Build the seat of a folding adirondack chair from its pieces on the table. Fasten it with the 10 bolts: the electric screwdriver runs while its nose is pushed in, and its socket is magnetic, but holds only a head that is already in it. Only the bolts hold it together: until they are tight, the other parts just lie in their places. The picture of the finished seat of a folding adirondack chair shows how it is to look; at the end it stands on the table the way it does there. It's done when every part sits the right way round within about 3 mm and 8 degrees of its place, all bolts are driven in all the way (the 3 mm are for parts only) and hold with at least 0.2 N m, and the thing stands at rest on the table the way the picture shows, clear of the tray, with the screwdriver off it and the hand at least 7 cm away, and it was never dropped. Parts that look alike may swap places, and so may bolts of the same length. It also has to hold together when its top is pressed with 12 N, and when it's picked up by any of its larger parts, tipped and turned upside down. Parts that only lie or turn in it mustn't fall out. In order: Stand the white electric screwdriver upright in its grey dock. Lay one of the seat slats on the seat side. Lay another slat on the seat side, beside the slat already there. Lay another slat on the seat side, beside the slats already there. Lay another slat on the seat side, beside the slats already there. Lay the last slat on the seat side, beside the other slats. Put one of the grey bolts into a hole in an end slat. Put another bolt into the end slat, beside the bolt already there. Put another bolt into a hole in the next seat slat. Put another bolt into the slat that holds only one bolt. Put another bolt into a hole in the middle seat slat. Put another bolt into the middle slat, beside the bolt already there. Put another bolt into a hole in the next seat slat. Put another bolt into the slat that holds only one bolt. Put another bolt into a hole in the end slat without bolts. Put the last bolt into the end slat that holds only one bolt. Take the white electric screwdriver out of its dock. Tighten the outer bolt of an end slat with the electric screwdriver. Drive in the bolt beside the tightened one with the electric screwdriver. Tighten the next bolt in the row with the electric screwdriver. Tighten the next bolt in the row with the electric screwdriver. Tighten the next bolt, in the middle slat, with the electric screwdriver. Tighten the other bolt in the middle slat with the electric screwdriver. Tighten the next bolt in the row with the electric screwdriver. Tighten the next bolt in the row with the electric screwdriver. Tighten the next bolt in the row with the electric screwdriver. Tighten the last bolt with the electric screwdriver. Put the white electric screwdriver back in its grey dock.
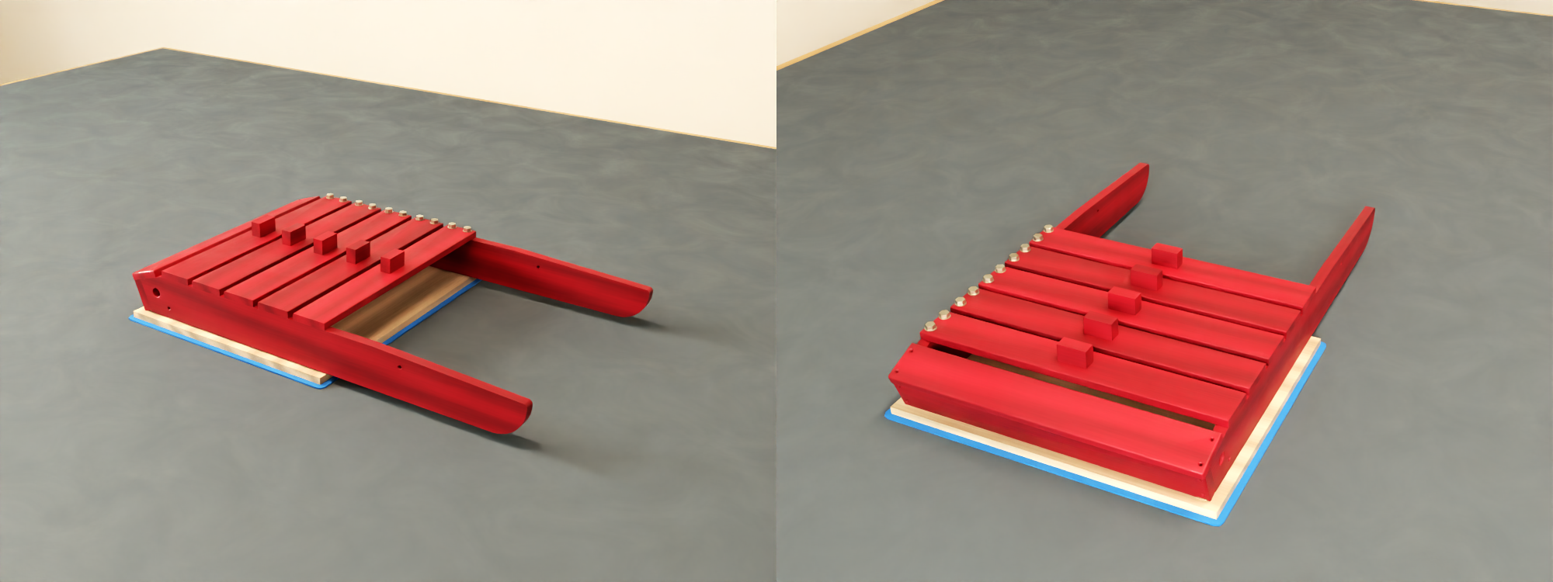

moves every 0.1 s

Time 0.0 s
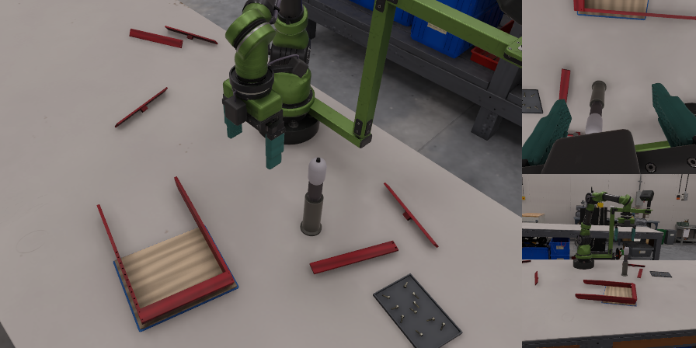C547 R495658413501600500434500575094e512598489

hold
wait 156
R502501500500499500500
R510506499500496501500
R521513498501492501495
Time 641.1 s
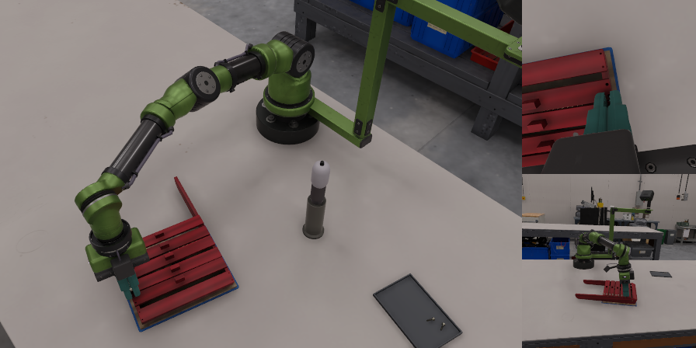C547 R437715375507599486411500455005e467655452

hold
hold
hold
hold
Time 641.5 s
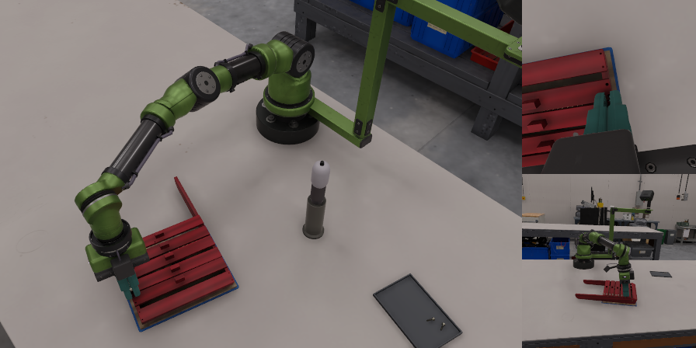C547 R437715375507599486411500455005e467655452

hold
hold
hold
hold
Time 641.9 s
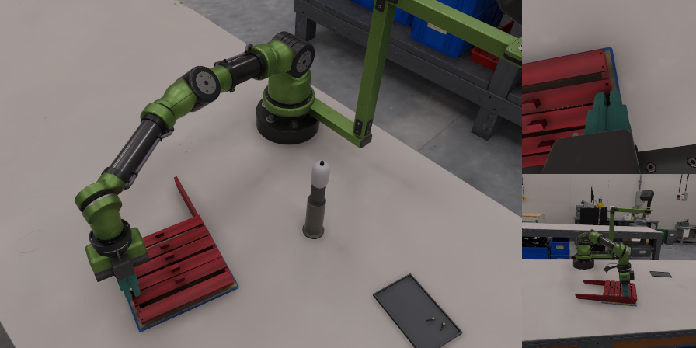C547 R437715375507599486411500455005e467655452

hold
hold
hold
hold
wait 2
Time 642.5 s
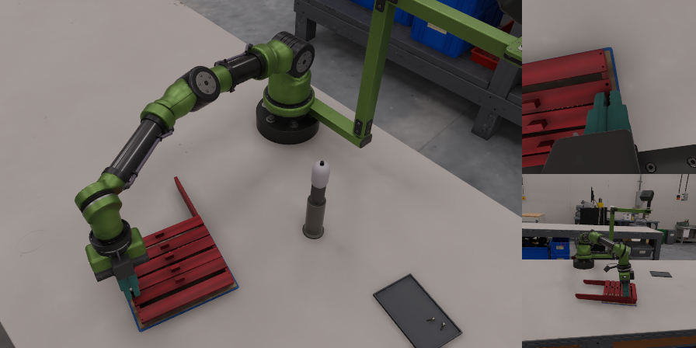C547 R437715375507599486411500455005e467655452

hold
hold
hold
hold
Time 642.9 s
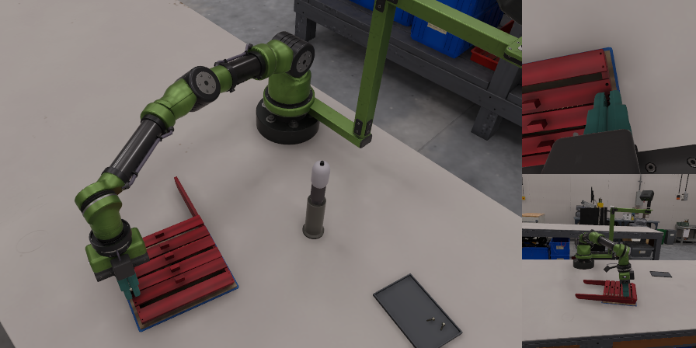C547 R437715375507599486411500455005e467655452

hold
hold
hold
hold
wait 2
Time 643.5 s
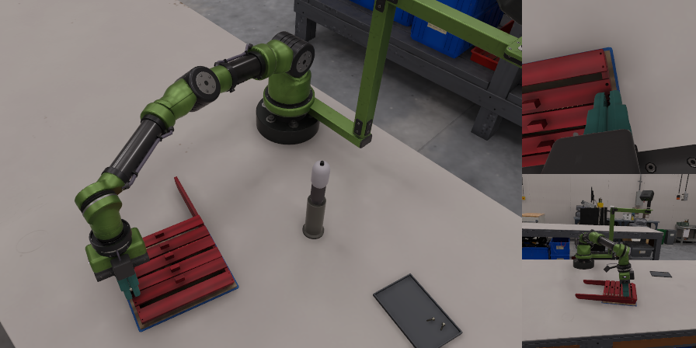C547 R437715375507599486411500455005e467655452

hold
hold
hold
hold
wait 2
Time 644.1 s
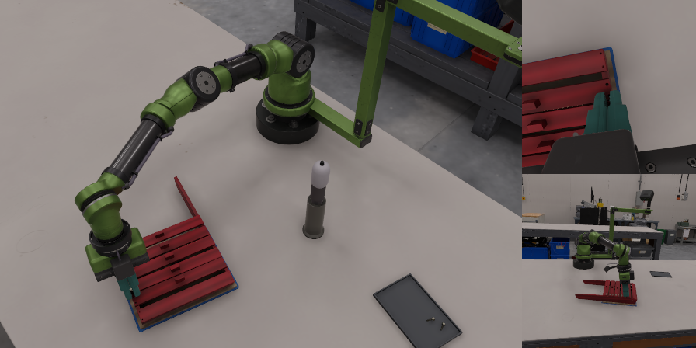C547 R437715375507599486411500455005e467655452

hold
hold
hold
hold
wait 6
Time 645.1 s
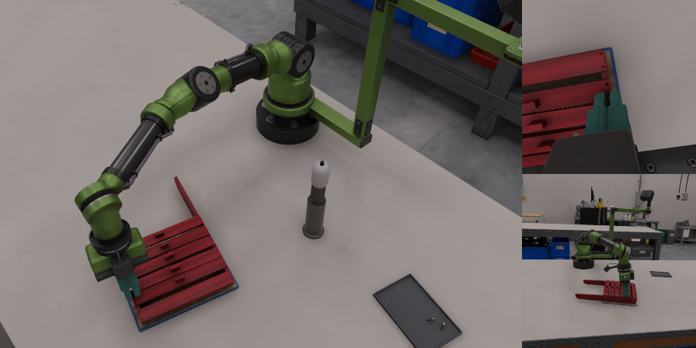C547 R437715375507599486411500455005e467655452

hold
hold
hold
hold
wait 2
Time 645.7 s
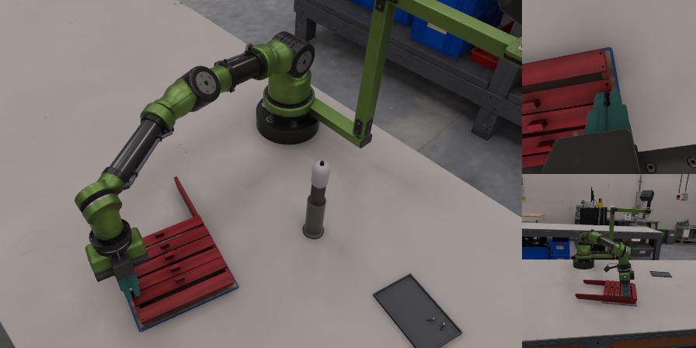C547 R437715375507599486411500455005e467655452

hold
hold
hold
hold
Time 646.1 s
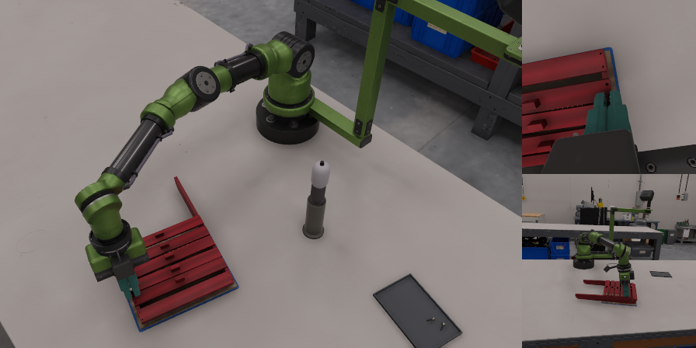C547 R437715375507599486411500455005e467655452

hold
R500501499500500500515
R500501499500500500506
hold
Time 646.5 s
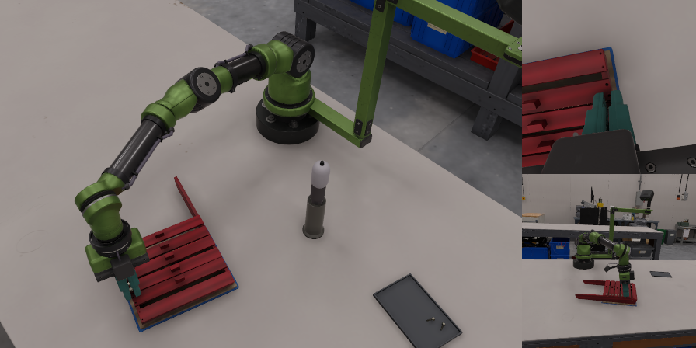C547 R437715375507599487411500455014e467655452

hold
hold
R500499500
hold
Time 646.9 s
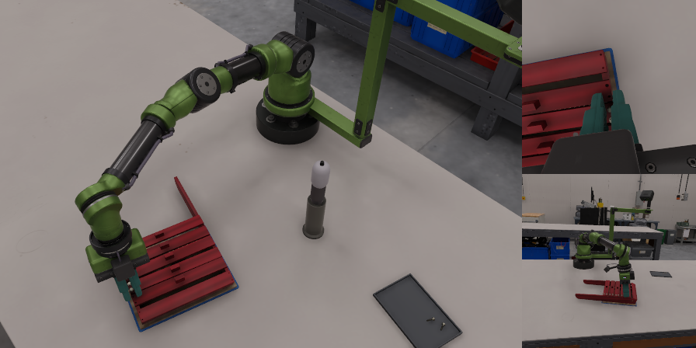C547 R437715374507599486411500455011e467655452

R500496500
R501491500
R504484500500501500500
R509479499500503500500
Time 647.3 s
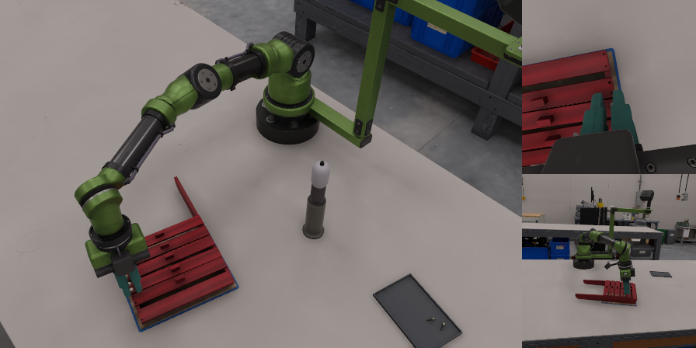C547 R438710374507599486410500456011e467653452

R523477498501509500500
R537479497503515499500
R545480497503518499500
R548481498503519500500
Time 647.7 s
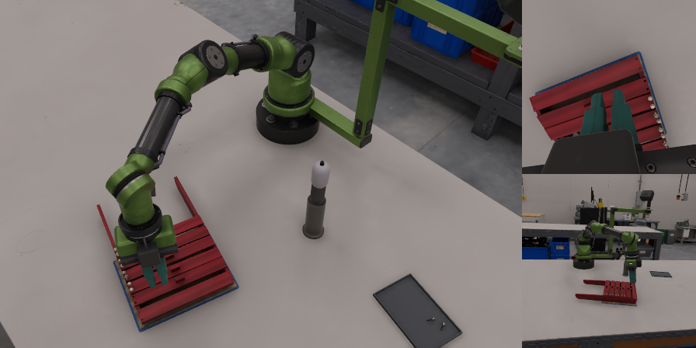C547 R454701373505599488403502477011e471642454

R549482499503520500500
R549483499502520500500e516479502
R550484499501520500500
R553484498501520500500
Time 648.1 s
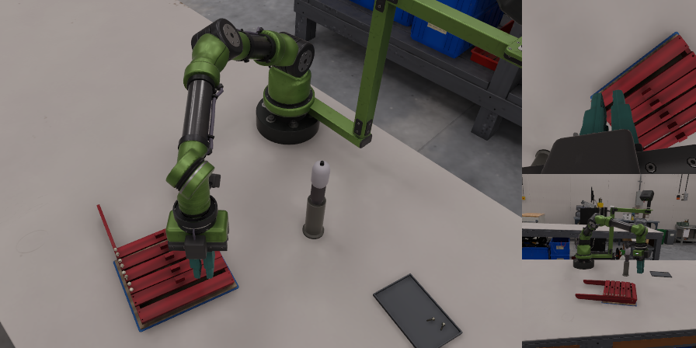C547 R476693373501600490400501507011e478632456

R552487498501521500500
R551490498501521500500
R552494498500521500500
R555496498499521500500
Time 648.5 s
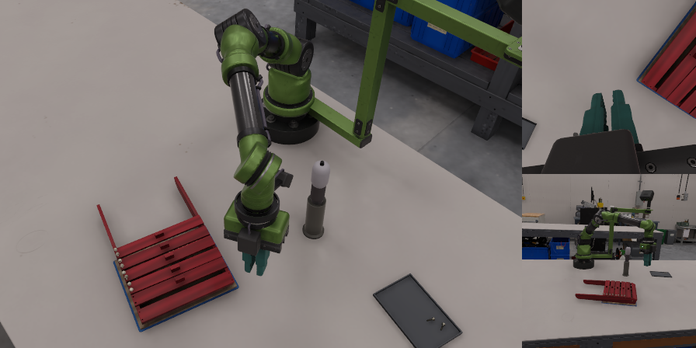C547 R499690372497600491407501537011e489626454

R554499499499521500500
R553501500499521500500e523498493
R552507499498521500500
R552511497497521500500
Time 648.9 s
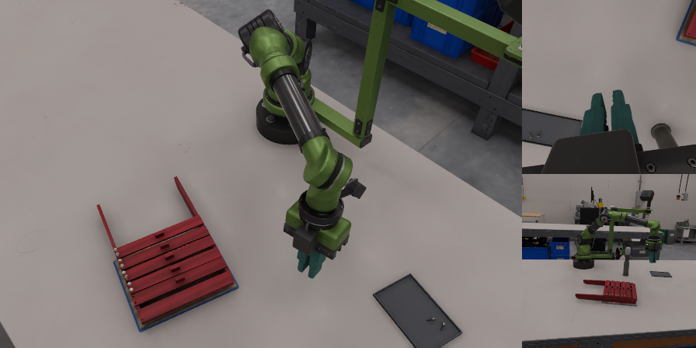C547 R522691371494599491423501564011e500625451

R551512496497520500500
R550512496497520500500
R548515498496520499500
R547519499496520499500
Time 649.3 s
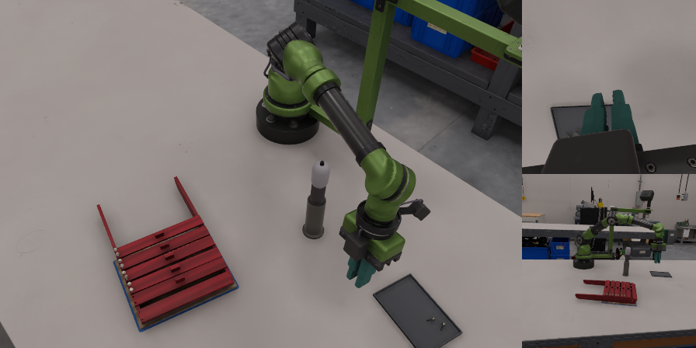C547 R543697370491599488446505584011e513628446

R549520498496519498500
R551520497496519498500
R549521497495519498500
R547523497495518498500e531525492
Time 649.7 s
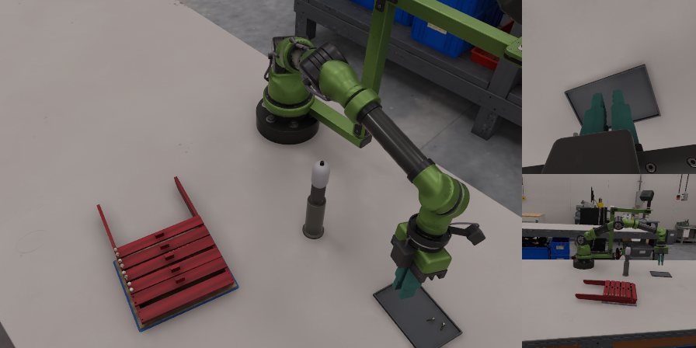C547 R564707369489598485471511595011e527636442

R543523497495517498500e526529491
R538522498496516498500e521531492
R523521497497510498500
R509520496e503519494
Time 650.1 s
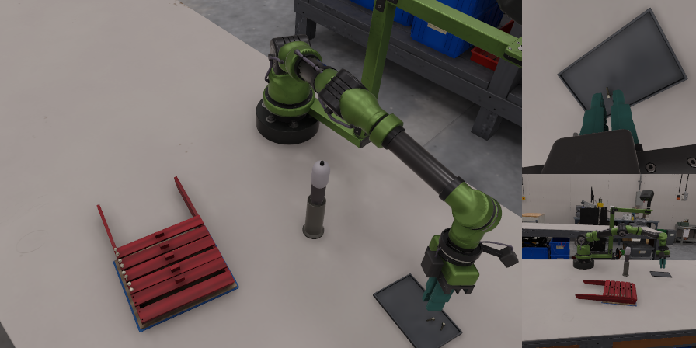C547 R577716367488598483490516598011e537648439

R502513497
hold
hold
hold
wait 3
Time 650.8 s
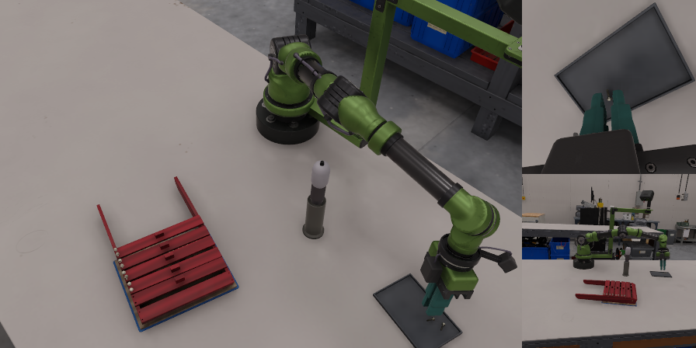C547 R578718367489598482490516598011e537651438

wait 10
R499506498500498500500
R498514496500497500500
R498515495500497500500
R499511497500498500500
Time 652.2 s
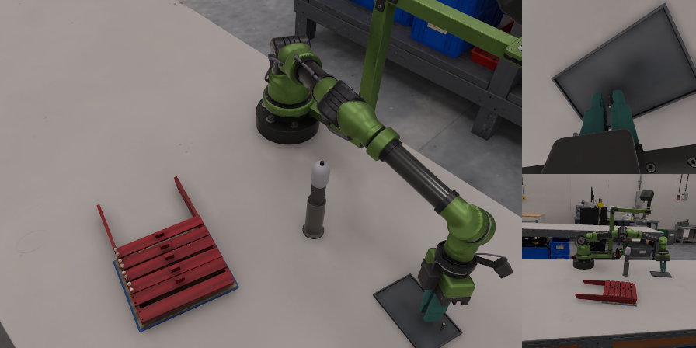C547 R577723366489598482486516598011e537654437

R500507498
R499505498
R499504498
hold
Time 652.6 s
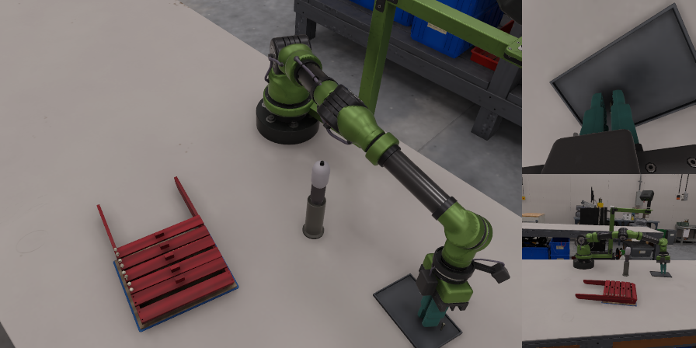C547 R577725365489598482486517598011e537655436

hold
R501500500500500500489
hold
hold
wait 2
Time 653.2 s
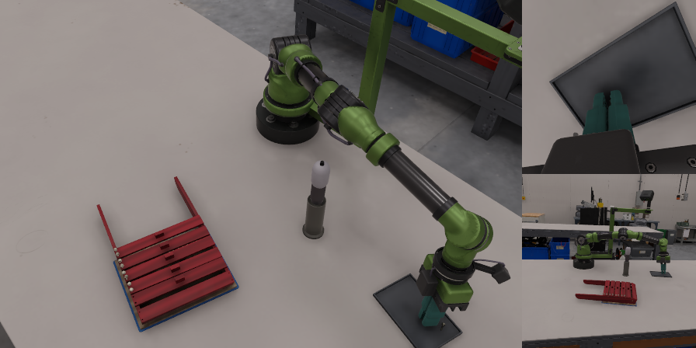C547 R577725365489598482485516598006e537656436

hold
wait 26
R499495500
R498485501
R488479503501498501500
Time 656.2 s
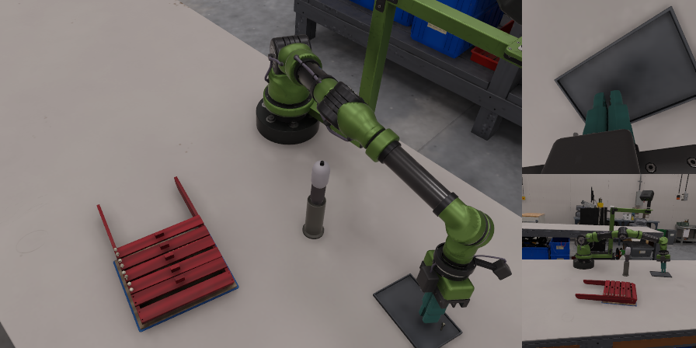C547 R576721365489598482485516598006e537654437

R470482506503495503500
R456487509505493504500
R451490511506492504500e460478502
R450491511506492503500
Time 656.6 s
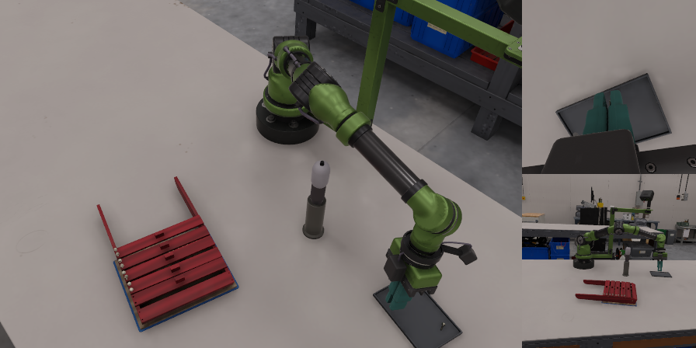C547 R558716369486598487474509596006e523644438

R449491509506493503500
R450492509506493503500
R450493510506494502500
R450494511506495501500
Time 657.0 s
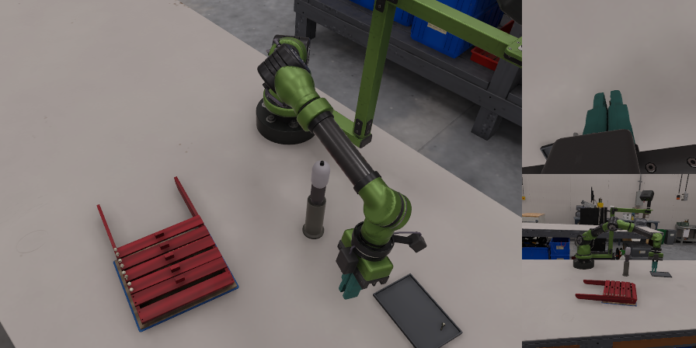C547 R536712373484599494465500594006e509636441

R450496511506495501500
R449497511505496501500e470493511
R449497510504496500500
R449496510504496500500
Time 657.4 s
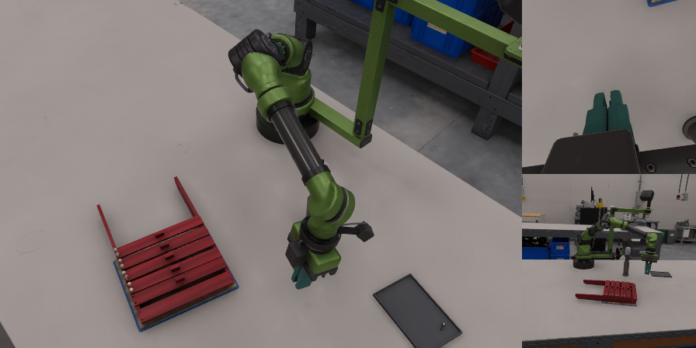C547 R514711378484599499458494591006e496632446

R449495510504497500500
R448494510503498499500
R448494509502499499500
R449495508502499499500e476499514
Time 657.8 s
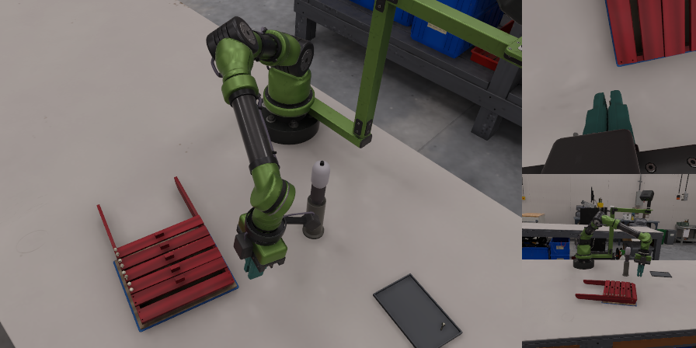C547 R491708382486599503455491589006e486629453

R449496508501499498500
R449497509500499498500
R450496510499499499500
R450495510
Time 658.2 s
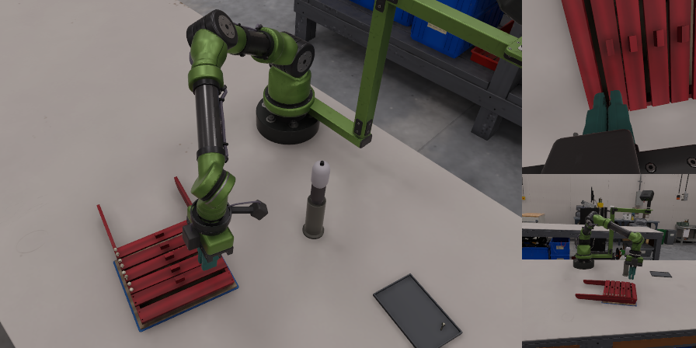C547 R470707386488599502454493588006e476629459

R449495510498500500500
R449497508497501499500
R449498506496501500500e480509512
R451501505496500501500
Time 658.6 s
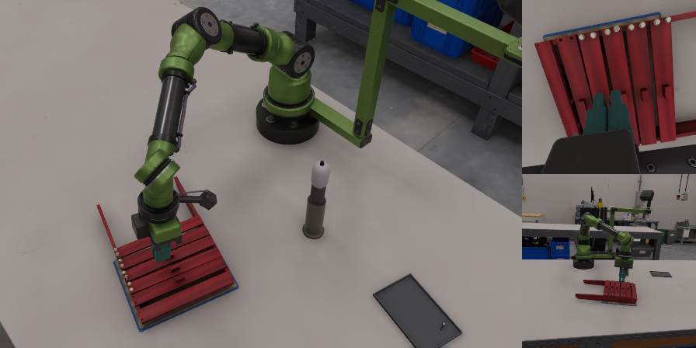C547 R447705390489599497454497589006e468631465

R456505506496500501500
R467509505
R483515504499501500500
R496516502
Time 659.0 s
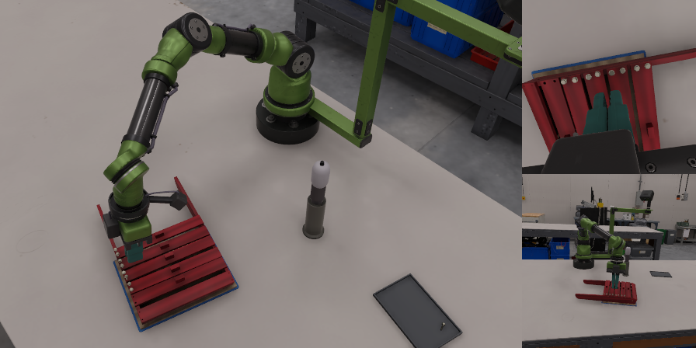C547 R436710392488599494455500589006e463635468

hold
R500502500
hold
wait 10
R500503500
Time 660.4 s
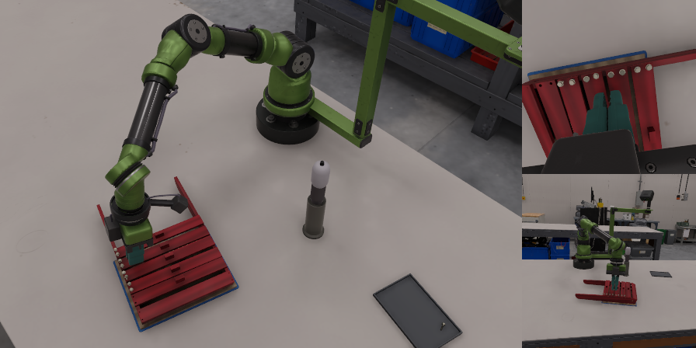C547 R436712392488599494455500589006e462636468

R501507500
R501509500
R500508500500500500514
R500505500500500500508
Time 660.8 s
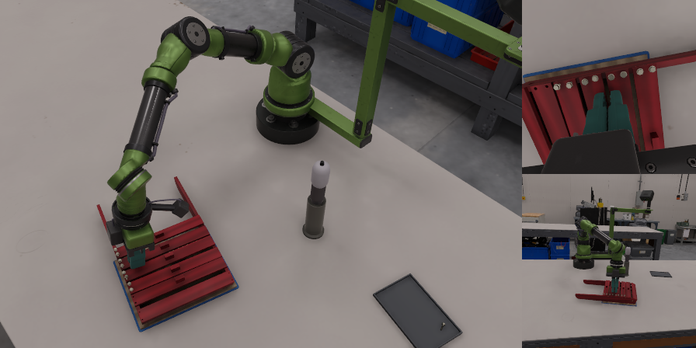C547 R436715392488599494455500589006e462637467

hold
hold
hold
R500497500500498500500
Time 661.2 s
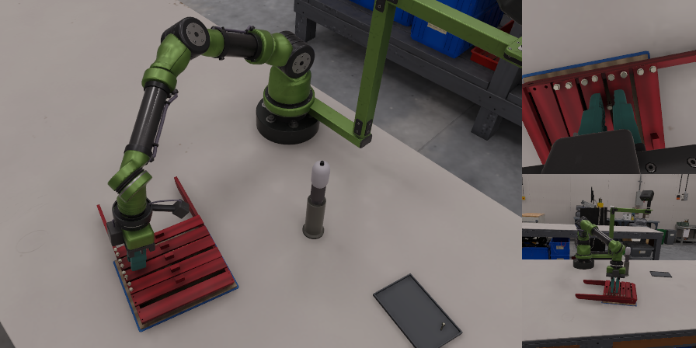C547 R436715392488599494455500589014e462637467

R500492500499495500500
R500492500499488500500
R501496499498477501500
R502499498497468501500e490501513
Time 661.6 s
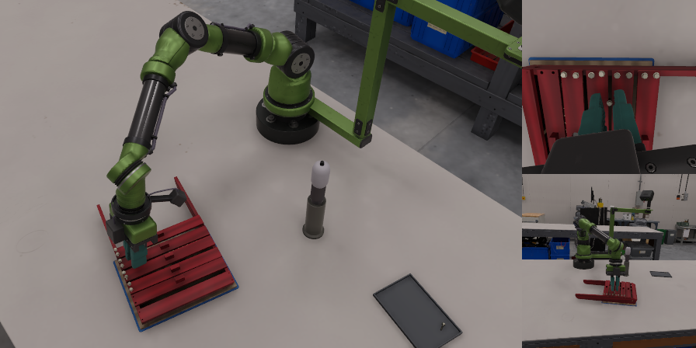C547 R437713391489599489434501575014e461635470

R502500498496463501500
R502500498496461501500
R503500498496460501500
R504500498496460501500
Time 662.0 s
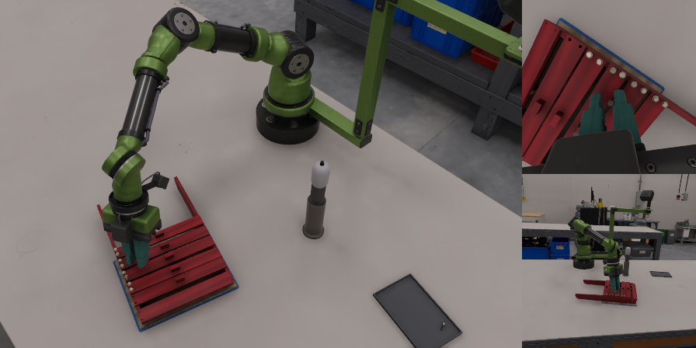C547 R438713391498598479403503526014e456637476

R503499498496460501500e488512509
R502499499497461501500
R502499500497463502500
R503500499497469501500
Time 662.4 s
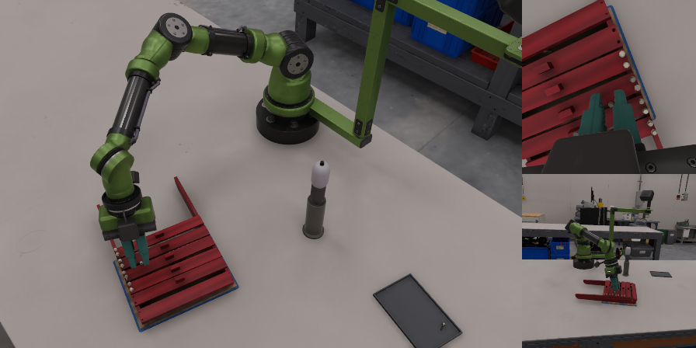C547 R439712390509597475405501470014e452642478

R502500499498478501500
R501500500499487500500
R500500500499494500500
hold
